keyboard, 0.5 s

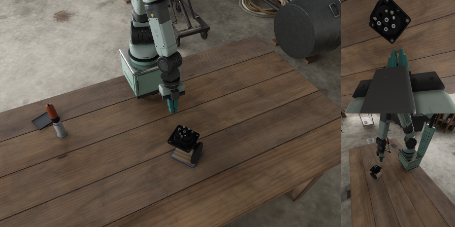R 27 891 762, 8 97 -22, -94 0 -35, 8. Camera 1113, 1 77 64, 100 -2 0

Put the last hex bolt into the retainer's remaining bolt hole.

> d21 f37 s32 k7 q3 l3 x8
